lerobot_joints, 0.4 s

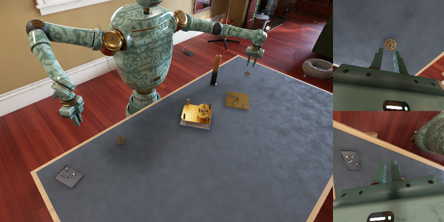R joints 54 123 -74 120 118 -68 -19, 228 -555 155, 0 0 -100, -57 82 0, 14. L joints 49 67 -29 59 104 -111 -54, 451 639 98, 0 0 -100, -95 -31 0, 28. Torso joints 283. Base. Camera 1029 -712 866, -55 50 -68, 67 74 0
{"right_j1.pos": 54.1, "right_j2.pos": 123.1, "right_j3.pos": -74.3, "right_j4.pos": 120.2, "right_j5.pos": 118.2, "right_j6.pos": -67.6, "right_j7.pos": -18.6, "right_grip.pos": 13, "left_j1.pos": 48.8, "left_j2.pos": 66.9, "left_j3.pos": -29.2, "left_j4.pos": 58.9, "left_j5.pos": 104.0, "left_j6.pos": -110.5, "left_j7.pos": -54.5, "left_grip.pos": 25, "t1.pos": 282.8, "forward.pos": 0.0, "left.pos": 0.0, "turn_left.pos": 0.0}

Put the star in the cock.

{"right_j1.pos": 54.1, "right_j2.pos": 123.2, "right_j3.pos": -74.2, "right_j4.pos": 120.5, "right_j5.pos": 117.6, "right_j6.pos": -67.6, "right_j7.pos": -18.5, "right_grip.pos": 13, "left_j1.pos": 47.1, "left_j2.pos": 67.1, "left_j3.pos": -29.0, "left_j4.pos": 59.4, "left_j5.pos": 103.9, "left_j6.pos": -108.9, "left_j7.pos": -55.0, "left_grip.pos": 25, "t1.pos": 282.9, "forward.pos": 0.0, "left.pos": 0.0, "turn_left.pos": 0.0}
